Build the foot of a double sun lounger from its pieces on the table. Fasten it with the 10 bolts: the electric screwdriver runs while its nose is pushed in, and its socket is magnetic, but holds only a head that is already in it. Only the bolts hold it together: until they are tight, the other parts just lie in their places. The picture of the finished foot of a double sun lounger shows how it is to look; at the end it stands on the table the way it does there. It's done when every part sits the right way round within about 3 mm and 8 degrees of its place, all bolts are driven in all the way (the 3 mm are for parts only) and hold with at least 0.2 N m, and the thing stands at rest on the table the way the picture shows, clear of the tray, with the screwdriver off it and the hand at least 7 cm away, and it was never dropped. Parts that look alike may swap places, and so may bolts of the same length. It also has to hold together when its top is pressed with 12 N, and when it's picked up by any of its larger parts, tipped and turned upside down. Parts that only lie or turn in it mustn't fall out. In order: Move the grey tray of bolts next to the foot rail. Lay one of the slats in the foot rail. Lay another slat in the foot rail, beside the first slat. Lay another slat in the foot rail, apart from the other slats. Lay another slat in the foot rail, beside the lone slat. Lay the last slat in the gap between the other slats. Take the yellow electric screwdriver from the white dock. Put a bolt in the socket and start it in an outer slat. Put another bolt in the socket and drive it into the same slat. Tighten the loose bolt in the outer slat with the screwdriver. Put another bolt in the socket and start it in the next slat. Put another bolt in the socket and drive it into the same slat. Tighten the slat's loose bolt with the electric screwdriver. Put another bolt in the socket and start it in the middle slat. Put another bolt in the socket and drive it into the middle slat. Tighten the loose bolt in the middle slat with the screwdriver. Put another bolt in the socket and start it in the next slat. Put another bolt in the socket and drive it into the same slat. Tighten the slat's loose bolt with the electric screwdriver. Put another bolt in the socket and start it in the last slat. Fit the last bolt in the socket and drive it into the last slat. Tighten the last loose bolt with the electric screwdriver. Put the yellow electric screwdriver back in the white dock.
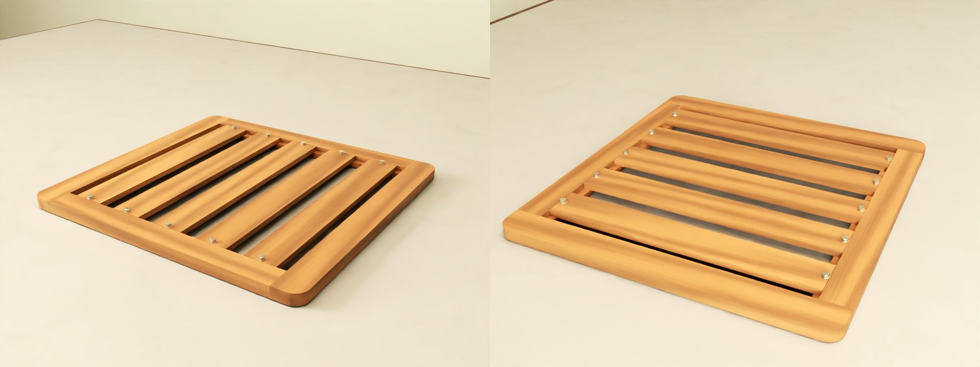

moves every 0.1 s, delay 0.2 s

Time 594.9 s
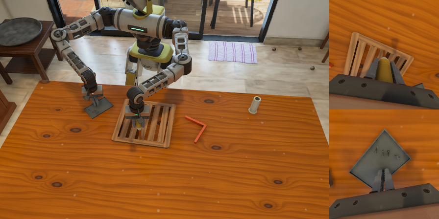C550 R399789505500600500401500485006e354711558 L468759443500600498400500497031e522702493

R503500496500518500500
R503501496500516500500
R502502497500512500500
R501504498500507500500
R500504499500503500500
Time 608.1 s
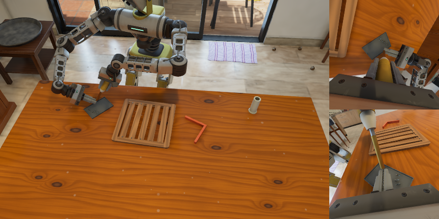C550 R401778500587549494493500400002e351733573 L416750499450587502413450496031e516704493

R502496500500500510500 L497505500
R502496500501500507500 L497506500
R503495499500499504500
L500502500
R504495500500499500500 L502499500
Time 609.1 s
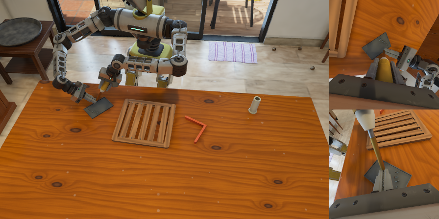C550 R401777500576565496494500400002e349727573 L416750499450586501414450497031e516704493

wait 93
R501499500500500499514
R501499500500500499507
hold
hold
hold
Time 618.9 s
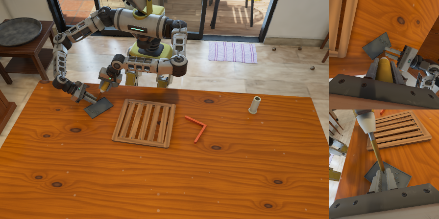C550 R401776500576565496494500400010e349727572 L416750499450587501413450496031e516704493

hold
R499501500500500500497 L500498500
R497498501 L501496500
R494495501500501500503 L504492500
R489493501503503501497 L512489500500500499500
R486493500507506502496 L521488499500500496500
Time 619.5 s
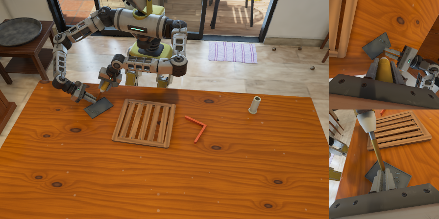C550 R401776500577564496494500400009e349727573 L416749499450586501414450497031e516704493

R491495500513511504506 L533491500500500493500
R495499499518516505500 L544494502500500490500
R498501498521520506500 L550498504499500488500e529486503
R499502498522522506504 L552501504499500487500
R499502498522523506500 L553502505499500486500
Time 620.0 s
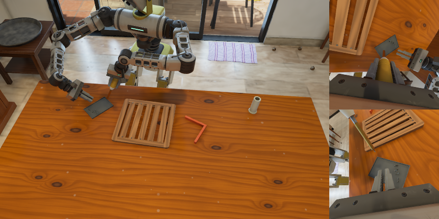C550 R396774500570571496470524408007e348723573 L435745500462592501408462497031e528698494

R499504498521524507500 L554502504499500485500
R499503498520525507500 L555500504499500485500
R498504499520525507500 L554501503500500485500
R498504498520526506500 L549503502500500487500
R498503498519527506500 L542506502500500489500e521496509
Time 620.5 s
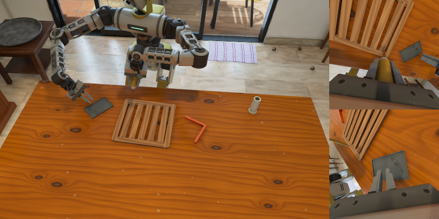C550 R395776499559580496432548444011e348718570 L463746502487599499401487497031e543694498

R498503498518527507500 L530511502499500492500
R498503498517527507500 L517513501499500495500
R499504498516528507500 L507512500500500497500
R498503498515528507500 L502509500
R498502499514528507500
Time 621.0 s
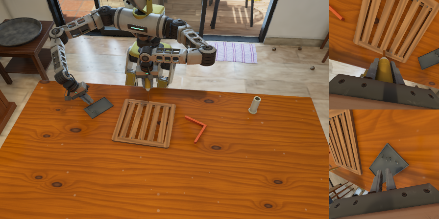C550 R394777498549587497413548495011e348715568 L477751503499600498400499497031e550694501

R499502499514529506500
R499503498513529507500
R499503498512529507500
R498502498511530507500e503490492
R498502499510531507500 Le500500501
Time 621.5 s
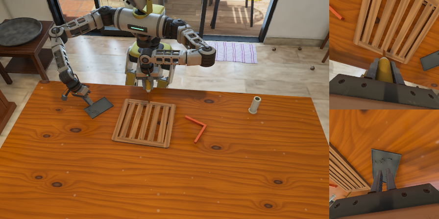C550 R394779497534594498422530555011e350711564 L477753503500600499400499497031e550695501

R498502498510531507500
R498502498509531507500
R498504498508531508500
R498502498507532508500
R499502499506532507500
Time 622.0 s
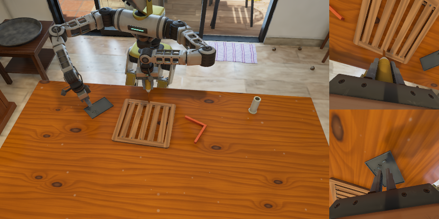C550 R392780496520598499463509593011e353706559 L477753503499600499400499497031e550696501

R498502499505532507500
R498502498504532508500
R498502498503531508500
R498504498502527507500
R499506499501521505500
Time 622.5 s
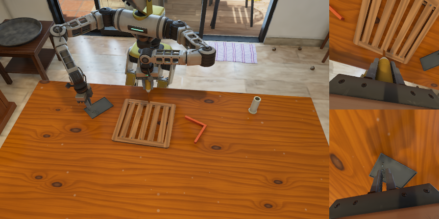C550 R392781495507600499515500599011e355704556 L477753503499600499400499497031e550696501

R499507499500513503500
R500506500500506501500
R500503500
R500501500500501500500
hold
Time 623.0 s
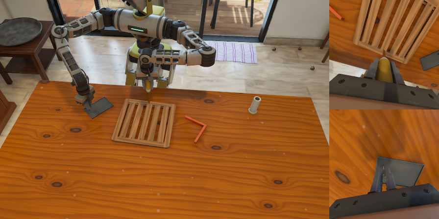C550 R391784494500600500541500591011e357704553 L477753503499600499400499497031e550696501

hold
hold
hold
hold
hold
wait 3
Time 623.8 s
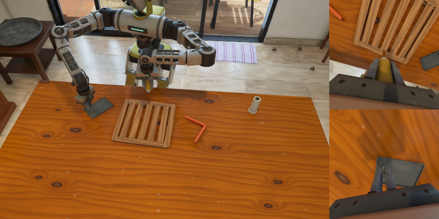C550 R391784494500600500542500591011e358704553 L477753503499600499400499497031e550696501

hold
hold
hold
hold
hold
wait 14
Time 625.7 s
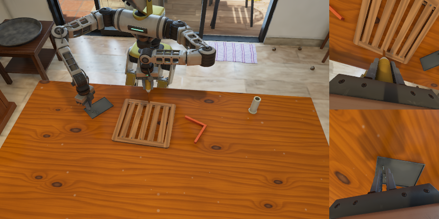C550 R391784494500600500542500591011e358704553 L477753503499600499400499497031e550696501

hold
hold
hold
hold
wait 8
L500500500
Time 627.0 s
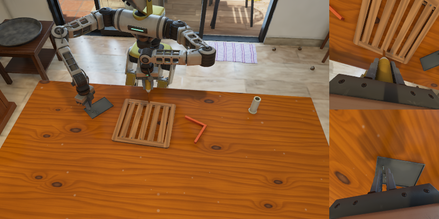C550 R391784494500600500542500591011e358704553 L477753503499600499400499497031e550696501

L500502500
L501504501
L501506501
L501508502
L501507502
L501504501
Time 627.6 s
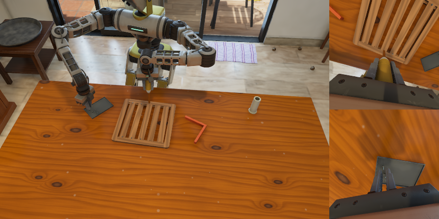C550 R391784494500600500542500591011e358704553 L477754503500600499400499497031e550696501

L501502500
L500502499
L500502500
L500502500
hold
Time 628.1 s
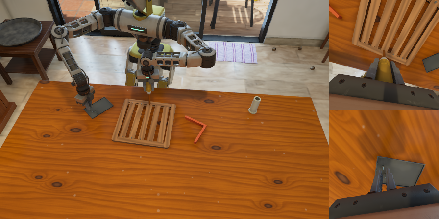C550 R391784494500600500542500591011e358704553 L478757504499600499400499497031e550698501

hold
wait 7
L500500500
L500501500
L499501501
L498500501
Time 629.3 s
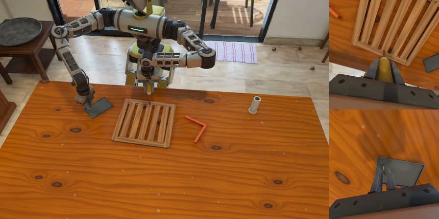C550 R391784494500600500542500591011e358704553 L478758503499600499400499497031e550698501

L499500499
L502500498
L502500500
L500500502
L498500501
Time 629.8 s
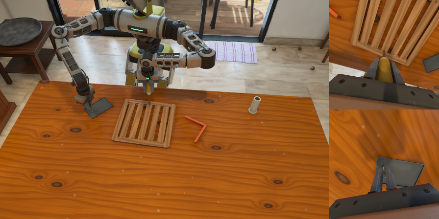C550 R391784494500600500542500591011e358704553 L478758503499600499400499497031e550698501

L498500499
L499501499
L501501500
hold
hold
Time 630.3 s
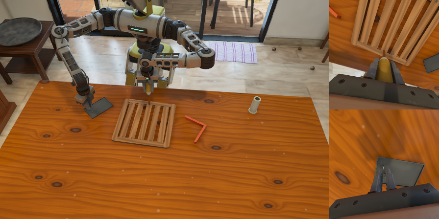C550 R391784494500600500542500591011e358704553 L477758503500600499400500497031e549698500

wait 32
R500501500
R499503500500502500500 L500502500
R498506500500504500500 L501503500
R498509500500505500500 L501504500
R498509500500504500500 L501505500
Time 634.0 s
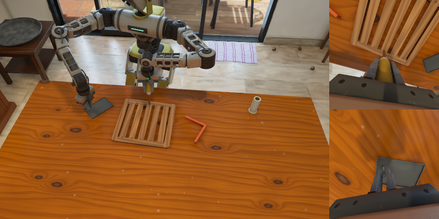C550 R391785494500600500543500590011e358704553 L477759504499600499400499497031e550699501

R498508500500503501500
R499506499500502501500
R500505499500501500500
R500505500
R500504500
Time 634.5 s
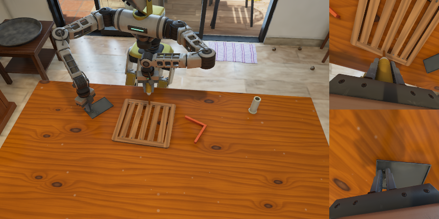C550 R390789494500600500549501587011e358706553 L477759504499600499400499497031e550699501

R500503500 L501504500
hold
hold
R500500500500500500489
hold
